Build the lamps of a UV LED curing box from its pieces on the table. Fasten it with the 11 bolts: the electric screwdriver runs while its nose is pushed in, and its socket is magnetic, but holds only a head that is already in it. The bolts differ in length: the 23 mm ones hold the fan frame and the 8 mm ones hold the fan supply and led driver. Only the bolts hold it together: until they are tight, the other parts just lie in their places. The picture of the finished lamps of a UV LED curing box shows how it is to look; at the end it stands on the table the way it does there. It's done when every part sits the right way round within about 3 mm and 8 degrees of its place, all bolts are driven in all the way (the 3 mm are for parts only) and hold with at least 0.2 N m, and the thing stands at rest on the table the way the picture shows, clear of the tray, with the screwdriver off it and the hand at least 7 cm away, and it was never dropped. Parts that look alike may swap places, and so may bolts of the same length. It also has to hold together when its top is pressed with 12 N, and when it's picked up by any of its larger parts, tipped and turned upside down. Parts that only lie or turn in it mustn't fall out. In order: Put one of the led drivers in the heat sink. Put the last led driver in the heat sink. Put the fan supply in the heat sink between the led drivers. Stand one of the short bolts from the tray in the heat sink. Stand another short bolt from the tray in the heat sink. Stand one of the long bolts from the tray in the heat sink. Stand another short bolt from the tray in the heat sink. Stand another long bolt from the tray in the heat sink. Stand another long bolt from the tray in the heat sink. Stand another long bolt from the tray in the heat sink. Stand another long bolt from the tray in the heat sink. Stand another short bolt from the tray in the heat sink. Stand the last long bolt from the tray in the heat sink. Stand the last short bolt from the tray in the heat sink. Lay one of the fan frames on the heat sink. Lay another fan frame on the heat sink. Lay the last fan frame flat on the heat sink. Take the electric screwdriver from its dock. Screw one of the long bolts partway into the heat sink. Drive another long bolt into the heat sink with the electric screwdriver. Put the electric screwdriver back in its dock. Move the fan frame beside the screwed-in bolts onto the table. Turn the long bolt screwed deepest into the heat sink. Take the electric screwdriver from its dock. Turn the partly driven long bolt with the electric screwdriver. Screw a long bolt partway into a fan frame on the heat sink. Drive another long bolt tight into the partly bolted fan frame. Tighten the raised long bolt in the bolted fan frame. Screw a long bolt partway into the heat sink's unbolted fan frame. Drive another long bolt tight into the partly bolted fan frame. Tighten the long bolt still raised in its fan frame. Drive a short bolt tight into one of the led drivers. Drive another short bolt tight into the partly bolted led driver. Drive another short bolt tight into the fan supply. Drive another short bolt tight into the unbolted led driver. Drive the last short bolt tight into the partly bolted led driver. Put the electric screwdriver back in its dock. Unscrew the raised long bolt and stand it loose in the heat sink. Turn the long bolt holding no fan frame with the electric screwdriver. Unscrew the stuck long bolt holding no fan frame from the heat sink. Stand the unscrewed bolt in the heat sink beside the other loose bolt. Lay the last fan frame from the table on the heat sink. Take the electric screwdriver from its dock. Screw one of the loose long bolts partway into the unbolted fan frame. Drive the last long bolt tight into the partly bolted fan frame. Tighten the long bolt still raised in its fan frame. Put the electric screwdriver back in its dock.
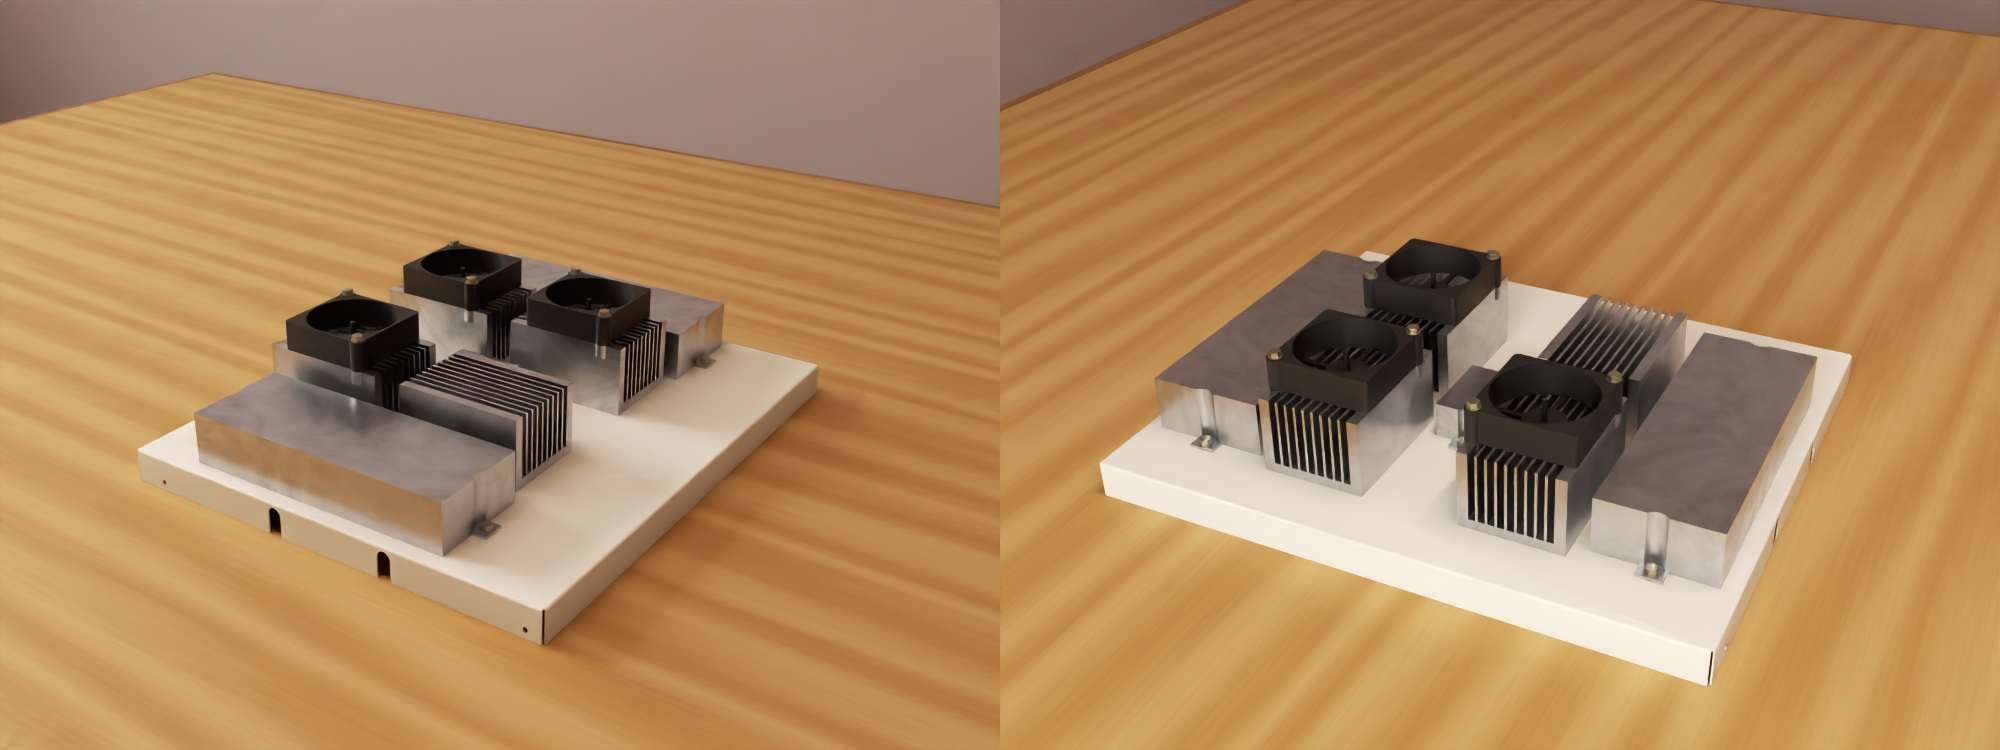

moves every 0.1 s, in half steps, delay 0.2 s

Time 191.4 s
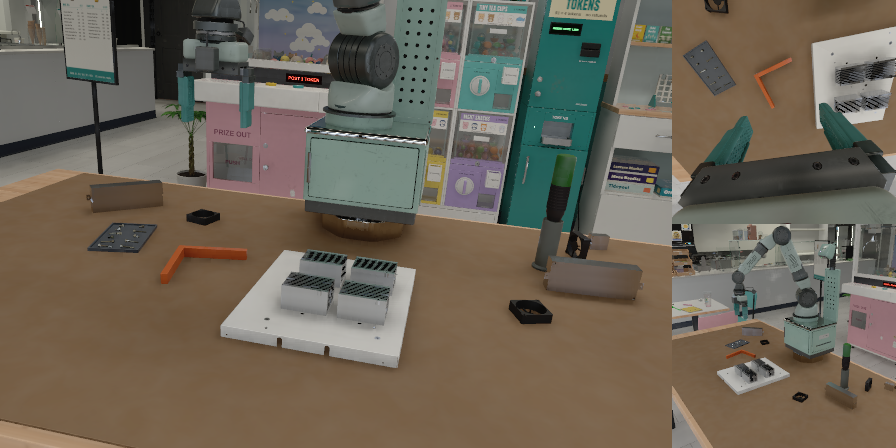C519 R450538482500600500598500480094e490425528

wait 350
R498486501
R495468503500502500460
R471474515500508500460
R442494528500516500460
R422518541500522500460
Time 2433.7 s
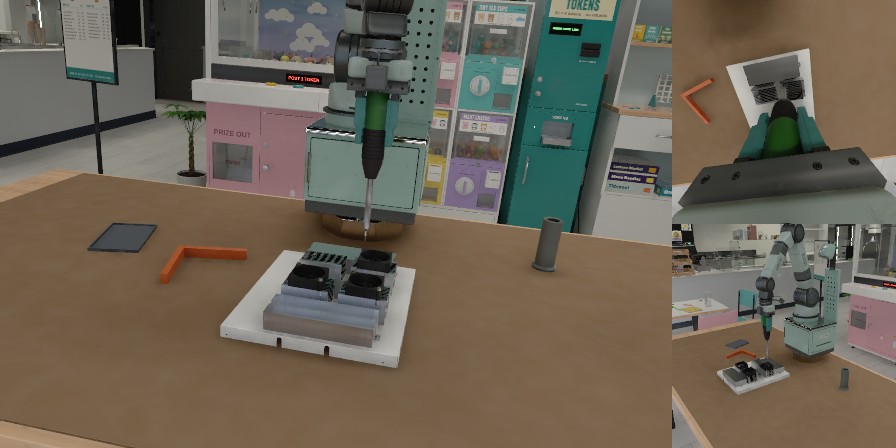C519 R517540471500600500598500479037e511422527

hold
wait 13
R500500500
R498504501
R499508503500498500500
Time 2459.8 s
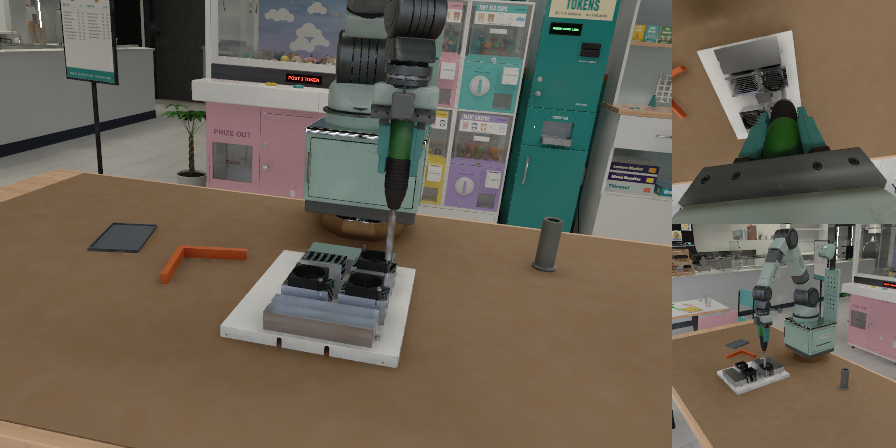C519 R526548457500600500598500480037e515429511

hold
hold
hold
hold
hold
Re510500500
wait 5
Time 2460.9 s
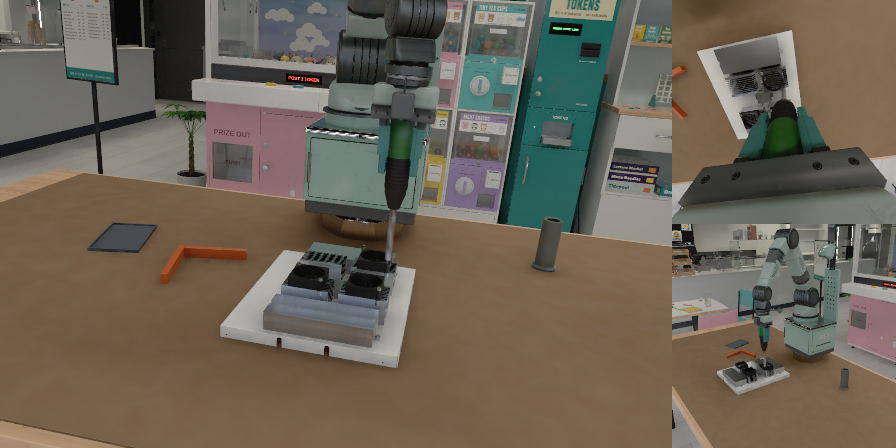C519 R526548456500600500598500480037e516429511

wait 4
R500502500
R500504500
R500508500
R500508500
R500508500
R500506500500502500500
R500506500500502500500
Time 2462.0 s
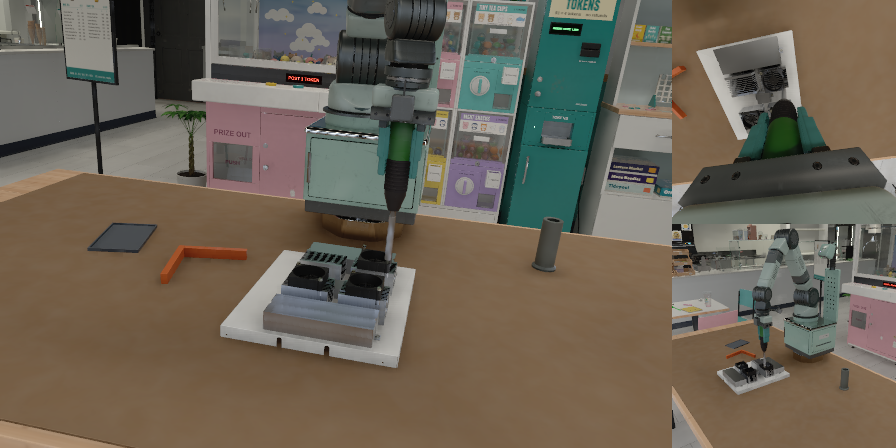C519 R526549456500600500598500480037e516429510

hold
hold
hold
hold
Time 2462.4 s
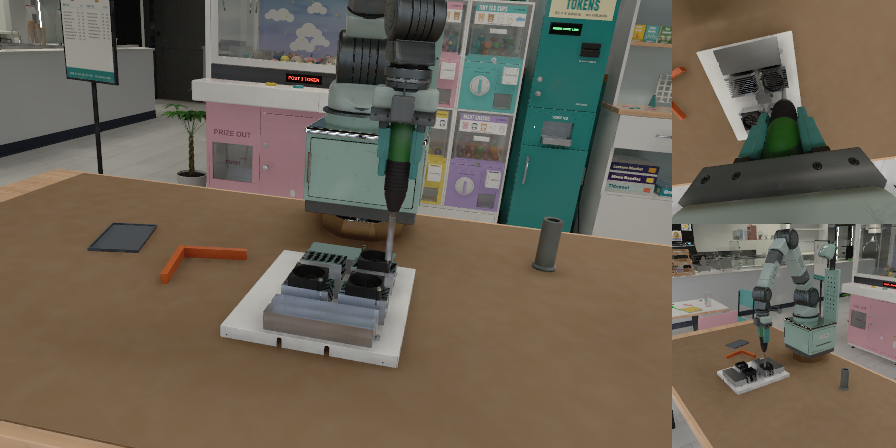C519 R526549456500600501598500479037e516430510

hold
hold
hold
hold
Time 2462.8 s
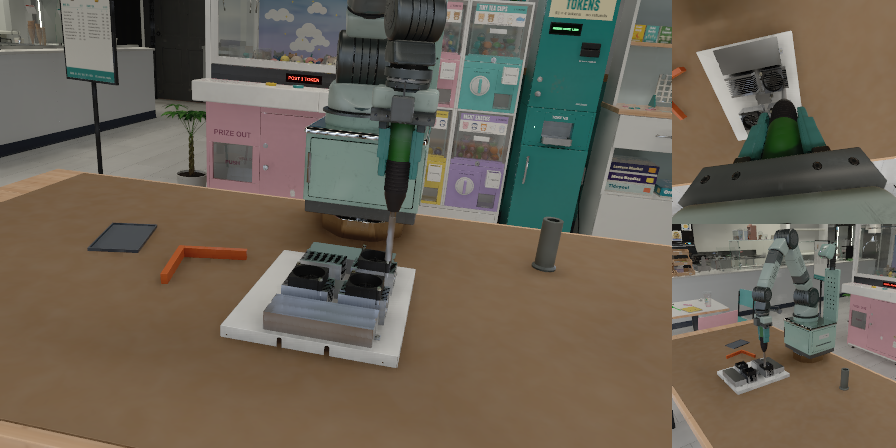C519 R526549456500600501598500479037e516430510

hold
hold
hold
hold
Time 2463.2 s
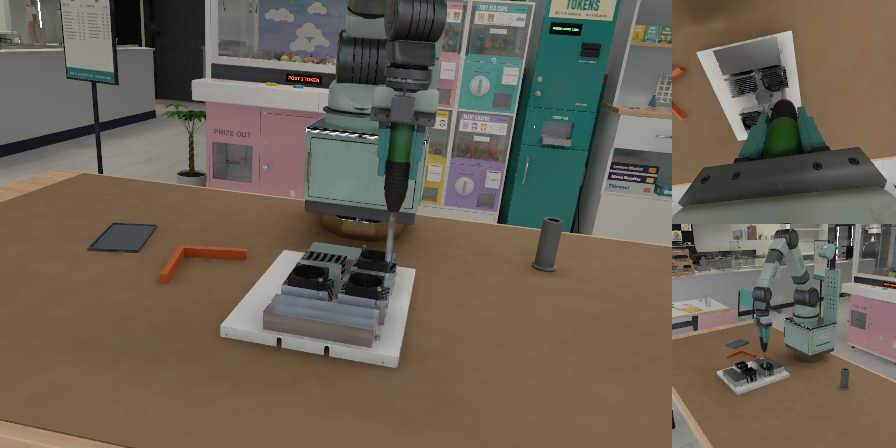C519 R526549456500600501598500479037e516430510

hold
hold
hold
hold
